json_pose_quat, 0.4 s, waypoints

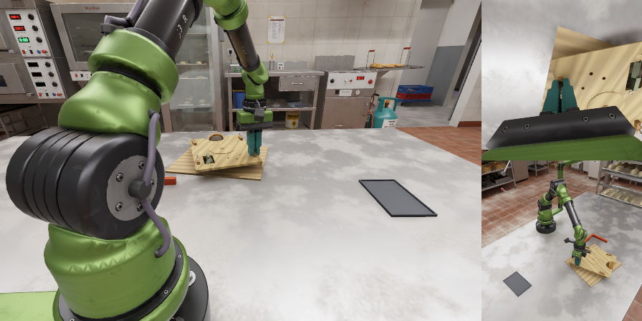R 455 -180 50, 0 0 -100, -23 97 0, 8. Camera -174 -122 314, 90 -2 -43, -3 -100 -1
{"arm": {"position": [0.455, -0.180, 0.050], "rotation": [0.003, -0.115, 0.993, 0.001], "gripper": 0.008}}

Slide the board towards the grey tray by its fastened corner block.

{"arm": {"position": [0.453, -0.182, 0.051], "rotation": [0.001, -0.118, 0.993, 0.000], "gripper": 0.000}}
